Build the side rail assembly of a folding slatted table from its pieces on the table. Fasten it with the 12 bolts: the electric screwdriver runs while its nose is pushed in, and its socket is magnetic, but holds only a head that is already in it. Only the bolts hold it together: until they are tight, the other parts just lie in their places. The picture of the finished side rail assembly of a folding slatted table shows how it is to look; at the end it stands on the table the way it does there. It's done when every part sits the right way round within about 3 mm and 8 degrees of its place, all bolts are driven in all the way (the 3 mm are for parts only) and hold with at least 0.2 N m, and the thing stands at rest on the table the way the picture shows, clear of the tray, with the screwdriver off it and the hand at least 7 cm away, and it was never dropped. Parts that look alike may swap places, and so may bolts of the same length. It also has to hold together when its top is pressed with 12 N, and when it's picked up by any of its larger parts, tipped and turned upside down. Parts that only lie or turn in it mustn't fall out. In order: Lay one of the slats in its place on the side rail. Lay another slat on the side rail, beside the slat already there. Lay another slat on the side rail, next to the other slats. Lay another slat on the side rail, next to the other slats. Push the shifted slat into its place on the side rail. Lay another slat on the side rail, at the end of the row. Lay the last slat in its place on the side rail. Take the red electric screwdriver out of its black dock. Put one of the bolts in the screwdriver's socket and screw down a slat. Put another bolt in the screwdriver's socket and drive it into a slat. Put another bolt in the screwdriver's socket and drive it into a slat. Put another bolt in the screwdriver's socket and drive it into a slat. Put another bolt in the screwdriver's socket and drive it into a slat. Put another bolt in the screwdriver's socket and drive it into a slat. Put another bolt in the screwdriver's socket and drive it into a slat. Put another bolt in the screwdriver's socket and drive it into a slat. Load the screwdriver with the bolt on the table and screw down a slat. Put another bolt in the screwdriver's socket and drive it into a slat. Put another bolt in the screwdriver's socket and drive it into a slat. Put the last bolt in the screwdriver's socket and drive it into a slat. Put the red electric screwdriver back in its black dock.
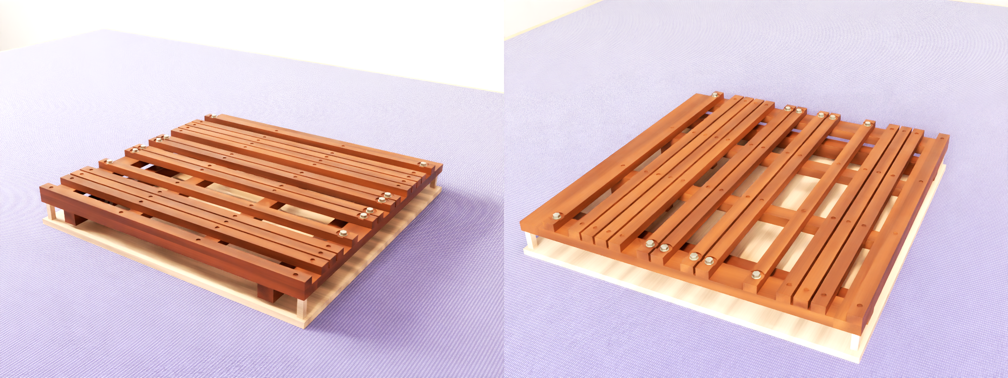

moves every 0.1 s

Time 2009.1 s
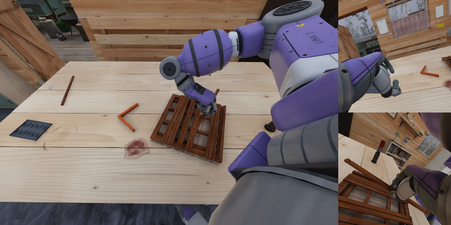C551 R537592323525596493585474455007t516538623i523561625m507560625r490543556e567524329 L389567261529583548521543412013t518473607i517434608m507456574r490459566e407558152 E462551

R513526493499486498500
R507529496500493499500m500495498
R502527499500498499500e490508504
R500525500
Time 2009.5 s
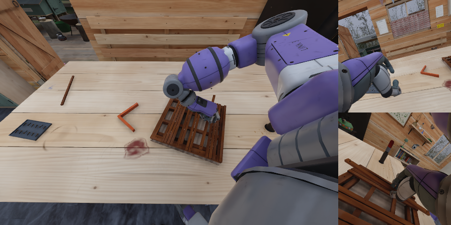C551 R541603321529596496590471467007t516538623i523561625m507560625r490543556e565528330 L389567261529583548521543412013t518473607i517434608m507456574r490459566e407557152 E462551

R500521500
R501517499m499496498
R501511499
hold
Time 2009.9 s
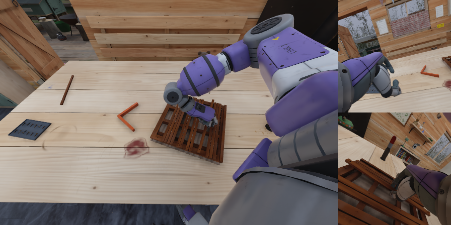C552 R544608323529596495589471466007t516538623i523561625m506560625r490543556e565528332 L391564264529583547520543412013t518473607i517434608m507456574r490459566e408555154 E462551

hold
Rt500508497
hold
hold
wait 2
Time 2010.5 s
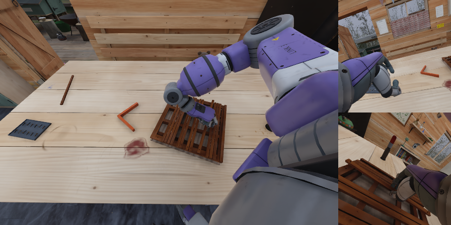C552 R544608323529596495590471466007t516538623i523561625m506560625r490543556e565528332 L391564264529583547520543412013t518473607i517434608m507456574r490459566e408555154 E462551

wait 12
Rt499508497
hold
hold
Rt500508497
hold
hold
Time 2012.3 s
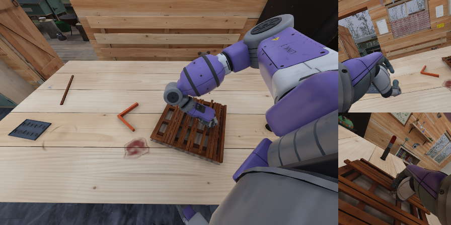C552 R544608323529596495590471466007t516538623i523561625m506560625r490543556e565528332 L391564264529583547520543412013t518473607i517434608m507456574r490459566e408555154 E462551

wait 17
Rm500495498
hold
hold
hold
hold
Rt501508498
hold
hold
hold
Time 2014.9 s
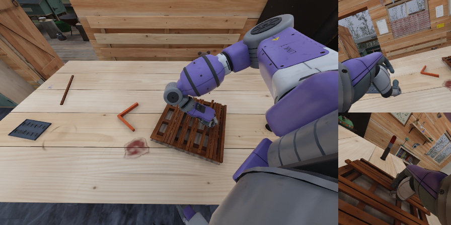C552 R544608323529596495590471466007t516538623i523561625m506560625r490543556e565528332 L391564264529583547520543412013t518473607i517434608m507456574r490459566e408555154 E462551

Rt500508497
hold
hold
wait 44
Rt499508497
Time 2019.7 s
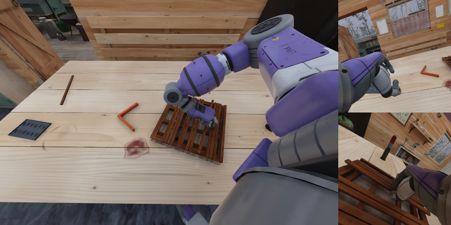C552 R544608323529596495590471466007t516538623i523561625m506560625r490543556e565528332 L391564264529583547520543412013t518473607i517434608m507456574r490459566e408555154 E462551

hold
hold
Rt500508497
hold
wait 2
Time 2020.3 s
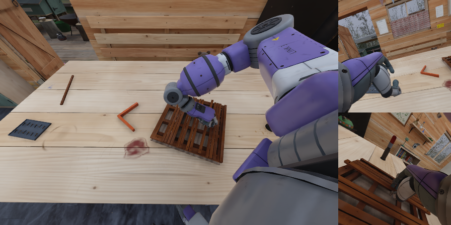C552 R544608323529596495590471466007t516538623i523560625m506560625r490543556e565528332 L391564264529583547520543412013t518473607i517434608m507456574r490459566e408555154 E462551

hold
hold
hold
hold
hold
hold
hold
hold
hold
hold
hold
hold
hold
hold
Rt501508497
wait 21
Rt500508498
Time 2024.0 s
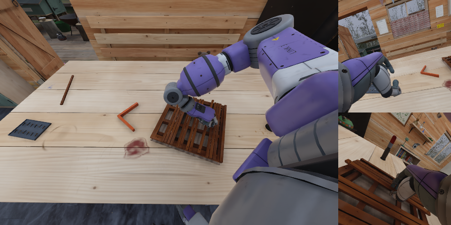C552 R544608323529596495590471466007t516538623i523561625m506560625r490543556e565528332 L391564264529583547520543412013t518473607i517434608m507456574r490459566e408555154 E462551

hold
hold
Rt500508497
hold
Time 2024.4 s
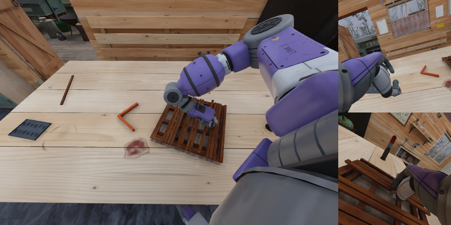C552 R544608323529596495590471466007t516538623i523561625m506560625r490543556e565528332 L391564264529583547520543412013t518473607i517434608m507456574r490459566e408555154 E462551

hold
hold
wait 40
Rt499508497
hold
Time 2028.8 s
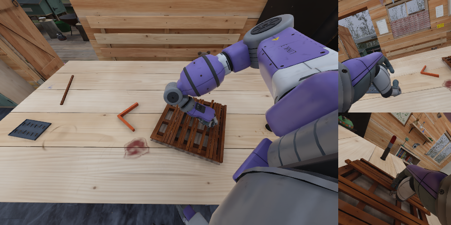C552 R544608323529596495590471466007t516538623i523561625m506560625r490543556e565528332 L391564264529583547520543412013t518473607i517434608m507456574r490459566e408555154 E462551

hold
Rt500508497
hold
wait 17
Rt501508498
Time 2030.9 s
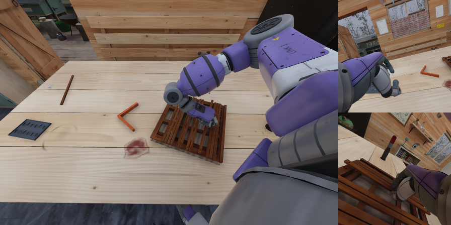C552 R544608323529596495590471466007t515538623i523560625m506560625r490543556e565528332 L391564264529583547520543412013t518473607i517434608m507456574r490459566e408555154 E462551

hold
hold
Rt500508497
hold
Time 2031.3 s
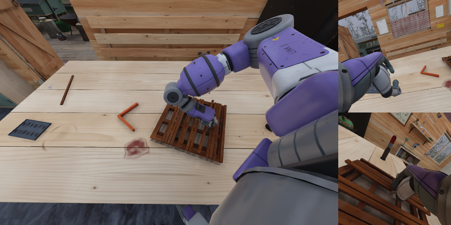C552 R544608323529596495590471466007t516538623i523561625m506560625r490543556e565528332 L391564264529583547520543412013t518473607i517434608m507456574r490459566e408555154 E462551

hold
hold
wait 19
R500501500501498502500
R500502500501497504500
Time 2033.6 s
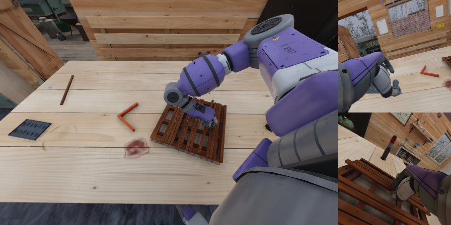C552 R544608323528596496590472467007t516538623i523561625m506560625r490543556e566528332 L391564264529583547520543412013t518473607i517434608m507456574r490459566e408555154 E462551

R500502500501497505500
R499502500501497505500
R500503499501497503500
R500505499
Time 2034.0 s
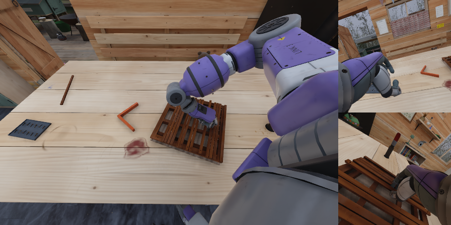C552 R544609323522598499593479470007t516538623i523561625m506560625r490543556e568528331 L391564264529583547520543412013t518473607i517434608m507456574r490459566e408555154 E462551

R500505500
hold
R500502500
R500502500
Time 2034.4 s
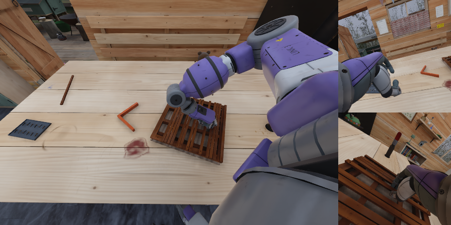C552 R544610323522598499593479471007t516538623i523561625m506560625r490543556e568529331 L391564264529583547520543412013t518473607i517434608m507456574r490459566e408555154 E462551

hold
R500501500
hold
hold
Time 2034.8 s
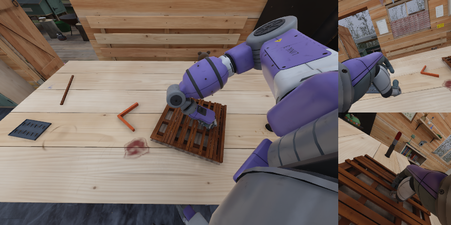C552 R544611323522598499593479471007t516538623i523561625m506560625r490543556e568529331 L391564264529583547520543412013t518473607i517434608m507456574r490459566e408555154 E462551

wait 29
Rt499508497
hold
hold
hold
hold
hold
hold
hold
hold
hold
hold
hold
hold
hold
hold
hold
hold
hold
hold
hold
hold
Rt500508498
hold
hold
Rt500508497
hold
hold
hold
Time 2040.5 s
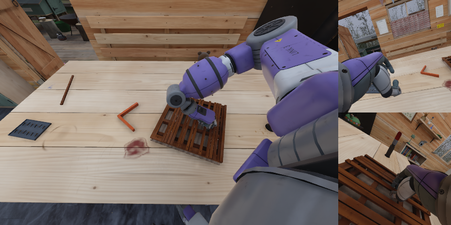C552 R544611323522598499593479471007t516538623i523561625m506560625r490543556e568529331 L391564264529583547520543412013t518473607i517434608m507456574r490459566e408555154 E462551

hold
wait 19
Rt500506498i500497499m500496498
Rt500502500i500499500m500499500
Rt500499500i500501500m500501500
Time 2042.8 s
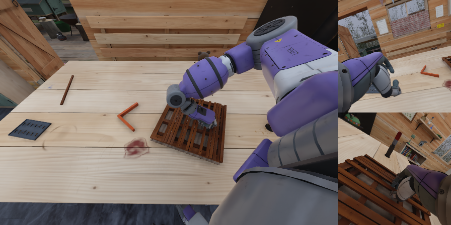C552 R544611323522598499593479471008t516538623i523561625m507560625r490543556e568529331 L391564264529583547520543412013t518473607i517434608m507456574r490459566e408555154 E462551

R500500500
R500499500t500501500i500499500m500499500
Rt500500499i500501500m500501500
Rt500499500m500501500
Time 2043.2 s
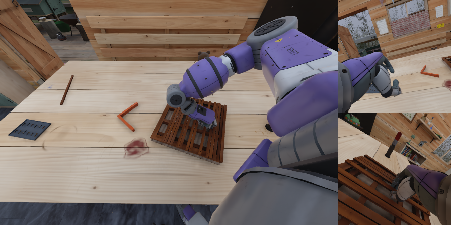C552 R543610323522598499593479471010t516537623i523562625m507561625r490543556e568529331 L391564264529583547520543412013t518473607i517434608m507456574r490459566e408555154 E462551

R501499500m500502500
R501498500m500501500
R500495500i500499500m500501500
R499491500t500497500i500501500m500501500r500499502
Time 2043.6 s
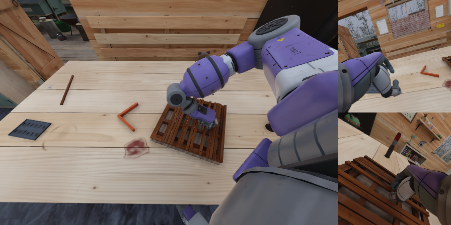C552 R544609323522598499593479471012t516535623i523562625m507562625r490543556e568529331 L391564264529583547520543412013t518473607i517434608m507456574r490459566e408555154 E462551

R499485500t500496500m500502500r500499505
R499481500t499494501i500502500m500502501r500499505
R499482499i500502500m500502500r500499506e504490498
R499485499t500497501r500499505
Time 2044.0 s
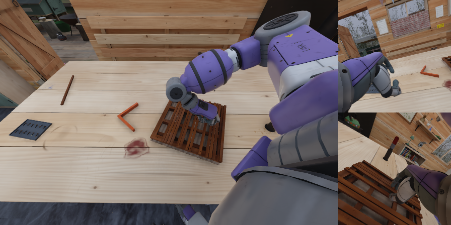C551 R540604321522598499594479472020t515530624i523565625m507564625r490541562e568529329 L389566261529583548521543412013t518473607i517434608m507456574r490459566e407557152 E462551

R499491499t500498500m500501500r500499504
hold
Rr500500501
Rr500500501
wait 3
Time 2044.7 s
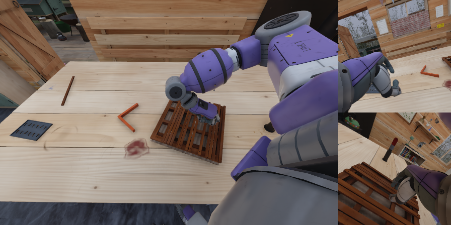C551 R540604321522598499593479472022t515528624i523565625m507565625r490540566e568528329 L388568261529583548521543412013t518473607i517434608m507456574r490459566e407558152 E462551

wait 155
R500499500
R501491500
R500481501500502500500
R496473503501509502500
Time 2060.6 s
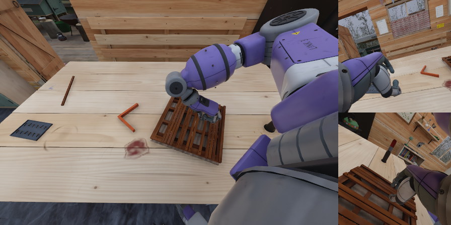C551 R540599321522598499593479469022t515528624i523565625m507565625r490540566e569527329 L388568261529583548521543412013t518473607i517434608m507456574r490459566e407558152 E462551

R492469506503518504500
R489476508503526506500
R487485509503531507500
R485491509502533507500e508496496
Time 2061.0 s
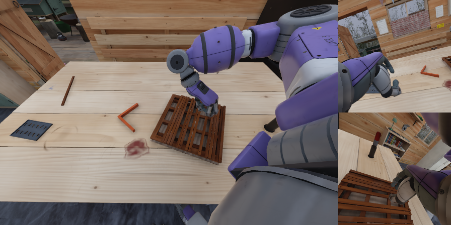C551 R535590325512599497575489435022t515528624i523565625m507565625r490540566e574524326 L388568261529583548521543412013t518473607i517434608m507456574r490459566e407558152 E462551

R485492509501533507500
R485491510501534507500
R486491509500534506500
R485490509498533506500
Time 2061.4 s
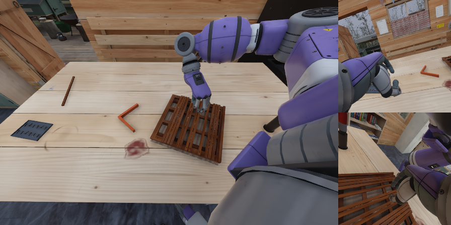C551 R528587328501600494536494407022t515528624i523565625m507565625r490540566e578525324 L388569261529583548521543412013t518473607i517434608m507456574r490459566e407558152 E462551

R485491509497533507500
R485492509497533507500
R486492508496533506500
R485491509494533505500
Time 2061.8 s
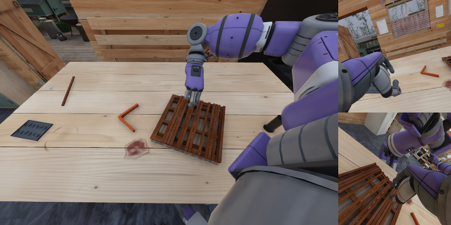C551 R521583332488599491489490401022t515528624i523565625m507565625r490540566e583526321 L388569261529583548521543412013t518473607i517434608m507456574r490459566e407558152 E462551

R485491510494533505500
R485491510493533505500
R486491509492533506500
R485491509491533506500
